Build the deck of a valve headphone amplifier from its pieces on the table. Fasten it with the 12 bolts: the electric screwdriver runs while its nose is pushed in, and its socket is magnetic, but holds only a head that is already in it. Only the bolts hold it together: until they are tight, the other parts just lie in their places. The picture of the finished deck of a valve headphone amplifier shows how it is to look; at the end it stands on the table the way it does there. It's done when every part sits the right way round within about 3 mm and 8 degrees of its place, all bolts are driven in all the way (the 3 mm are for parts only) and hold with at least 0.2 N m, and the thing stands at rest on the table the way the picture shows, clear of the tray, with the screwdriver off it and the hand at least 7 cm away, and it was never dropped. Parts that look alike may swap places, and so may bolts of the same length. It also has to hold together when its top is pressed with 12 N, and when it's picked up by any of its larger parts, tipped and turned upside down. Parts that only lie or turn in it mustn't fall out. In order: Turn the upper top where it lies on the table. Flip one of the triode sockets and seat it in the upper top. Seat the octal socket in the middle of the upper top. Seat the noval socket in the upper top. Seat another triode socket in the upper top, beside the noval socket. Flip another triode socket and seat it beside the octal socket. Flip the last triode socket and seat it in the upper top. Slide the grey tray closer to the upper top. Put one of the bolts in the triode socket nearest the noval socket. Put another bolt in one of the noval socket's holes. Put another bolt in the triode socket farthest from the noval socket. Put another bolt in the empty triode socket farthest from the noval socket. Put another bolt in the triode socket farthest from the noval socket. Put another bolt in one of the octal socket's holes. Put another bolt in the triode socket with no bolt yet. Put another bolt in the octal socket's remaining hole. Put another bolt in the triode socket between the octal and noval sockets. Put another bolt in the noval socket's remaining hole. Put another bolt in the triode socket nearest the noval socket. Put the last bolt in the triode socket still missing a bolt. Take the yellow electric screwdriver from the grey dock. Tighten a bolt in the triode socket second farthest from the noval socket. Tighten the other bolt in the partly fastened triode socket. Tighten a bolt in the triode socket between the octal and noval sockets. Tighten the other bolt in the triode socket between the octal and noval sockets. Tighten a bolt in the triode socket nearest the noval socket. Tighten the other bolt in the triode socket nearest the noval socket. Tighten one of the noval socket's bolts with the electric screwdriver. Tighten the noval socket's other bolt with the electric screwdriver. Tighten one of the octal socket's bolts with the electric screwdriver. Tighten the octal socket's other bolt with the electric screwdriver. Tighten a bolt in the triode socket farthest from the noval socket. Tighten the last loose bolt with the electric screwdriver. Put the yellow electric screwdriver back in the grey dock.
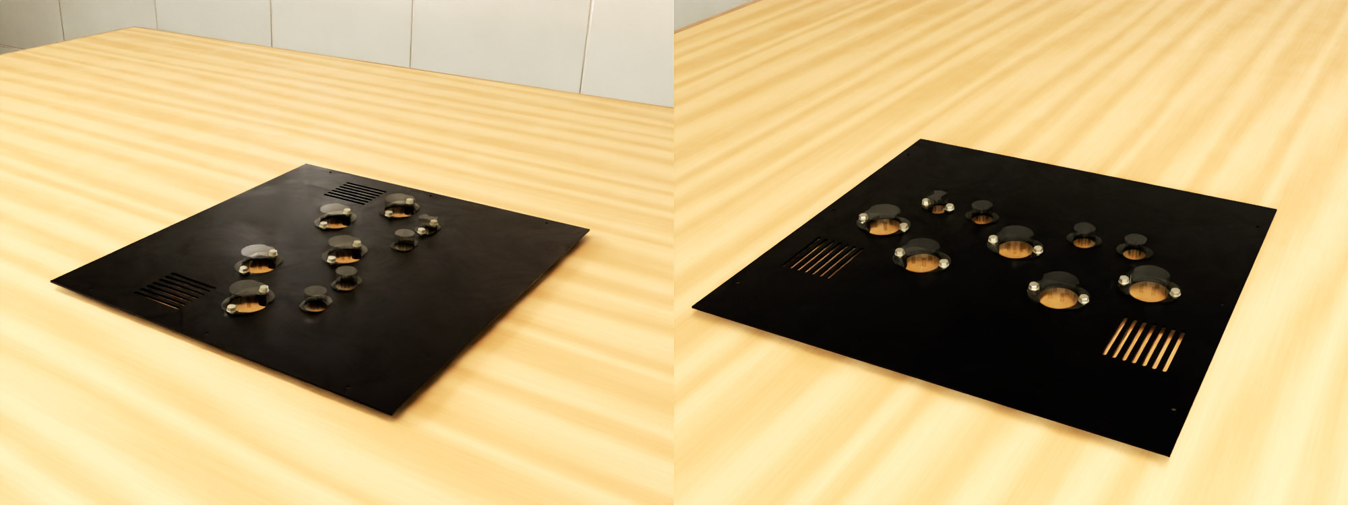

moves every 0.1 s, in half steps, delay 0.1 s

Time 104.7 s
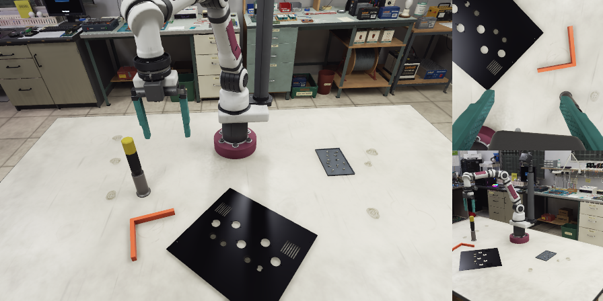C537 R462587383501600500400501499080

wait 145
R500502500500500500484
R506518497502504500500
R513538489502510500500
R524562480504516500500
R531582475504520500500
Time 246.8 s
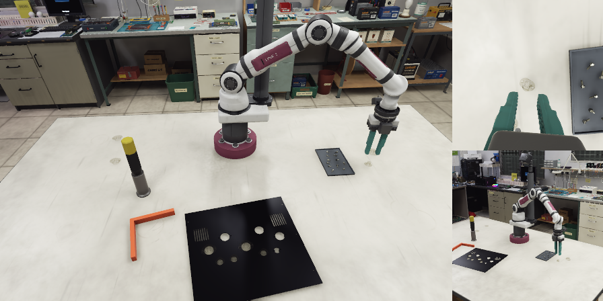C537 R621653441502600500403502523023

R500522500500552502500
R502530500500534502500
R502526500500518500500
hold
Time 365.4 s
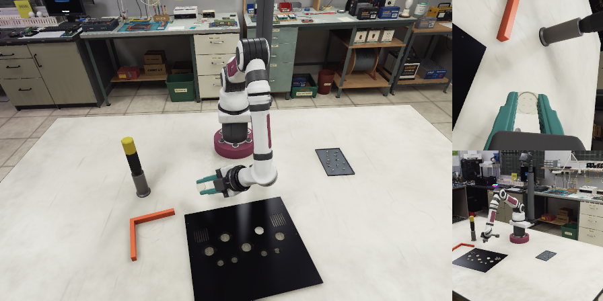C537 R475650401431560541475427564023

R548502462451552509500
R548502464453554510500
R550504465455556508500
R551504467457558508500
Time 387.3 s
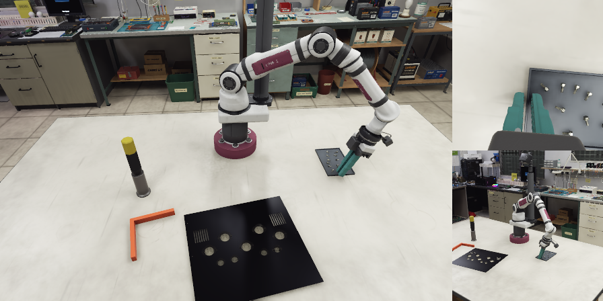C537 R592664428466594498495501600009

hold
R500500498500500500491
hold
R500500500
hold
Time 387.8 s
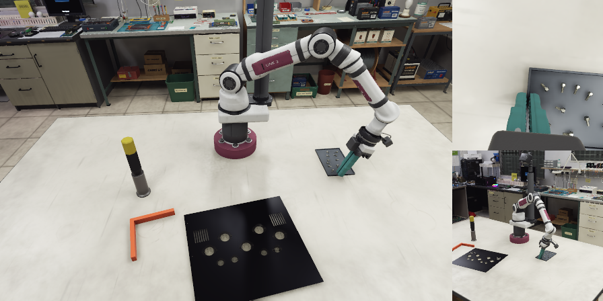C537 R592665428466594498496500600003

hold
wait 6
R501500490
R500500476
R500500456
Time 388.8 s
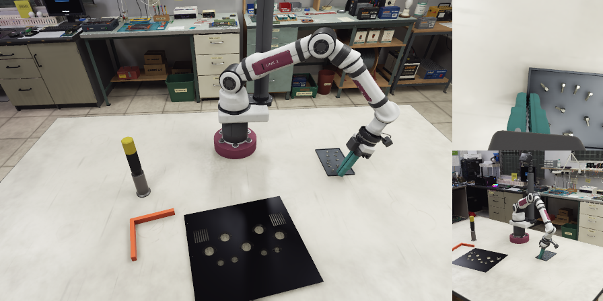C537 R592665428466594499496500600003

R500500436496500500500
R501500428
R501500426
R502498434498502500500
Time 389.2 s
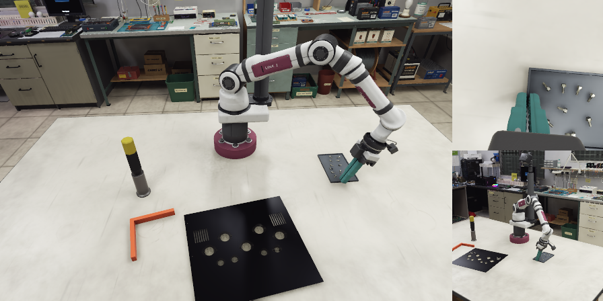C537 R592665418466594499496499600002

R503498444
R503498464
R502498482
hold
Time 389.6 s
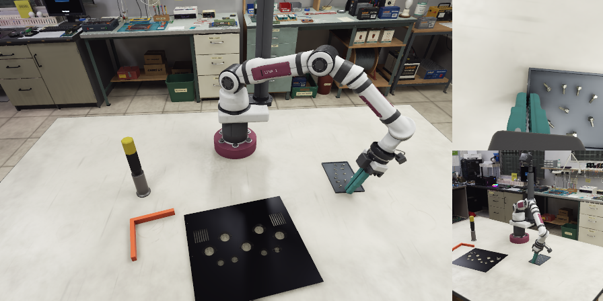C537 R592665408466594499497500600003

hold
hold
hold
R500498498498500500514
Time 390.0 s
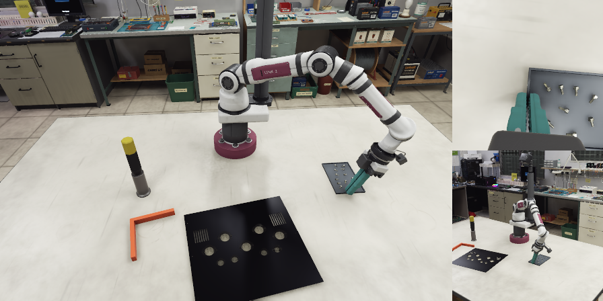C537 R592665407466594499497500600003

R500498498498500500507
hold
hold
hold
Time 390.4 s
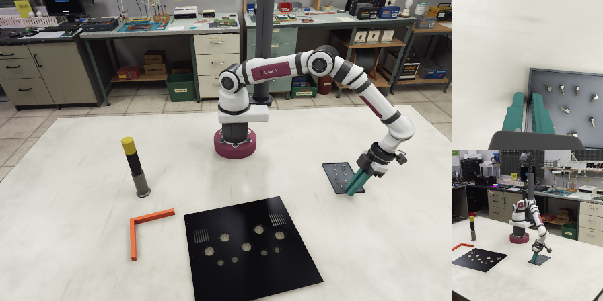C537 R592665407466594498497501600009

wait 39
R500498500
R502482500500498500500
R502464502502494500500
R503462510504476498500
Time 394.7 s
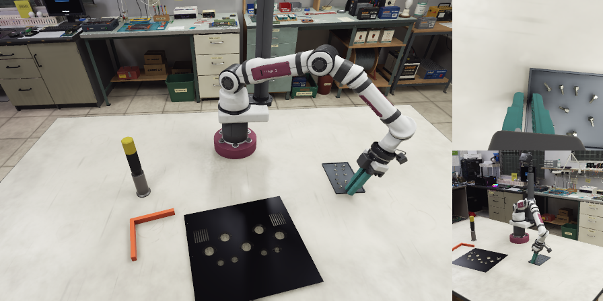C537 R592664407466594498496501600009

R502472518504452496508
R504482524507436495500
R504488526507432495500
R504490526506432497500
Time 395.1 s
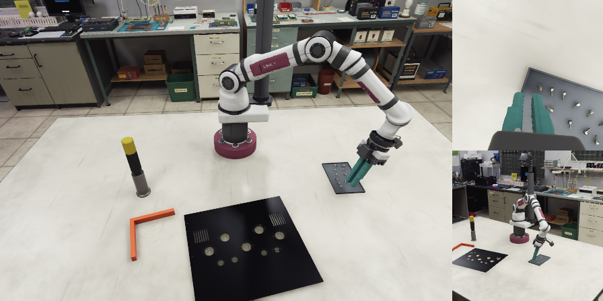C537 R593657410470595491468499595010

R503492528506430497500
R505494529507430495500
R505494529505430494500
R505500527503434494500
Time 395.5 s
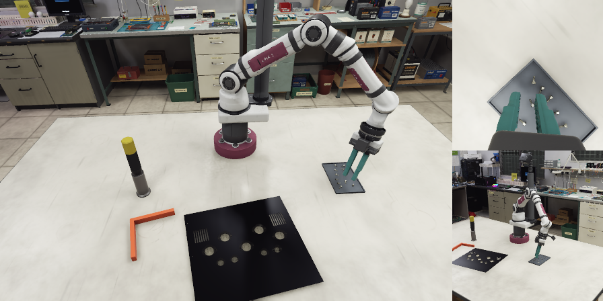C537 R593656416480596483426497568017

R504508524503438494500
R502522518502454496500
R501532510502474498500
R500526504502490498500
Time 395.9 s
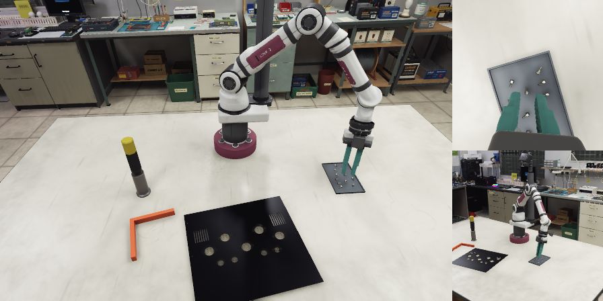C537 R594658421493597478405500531017

hold
hold
hold
hold
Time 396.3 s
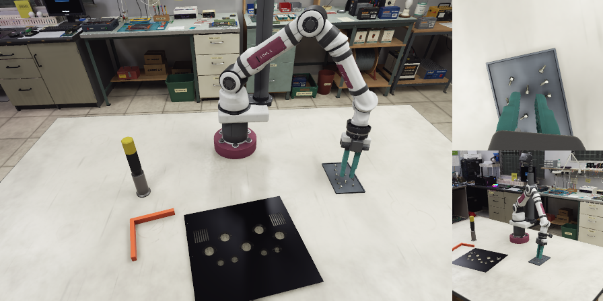C537 R594661421495597478404501527017

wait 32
R500502500500498500494
R500510496
R501516494
R501518494500498500504
R500516496
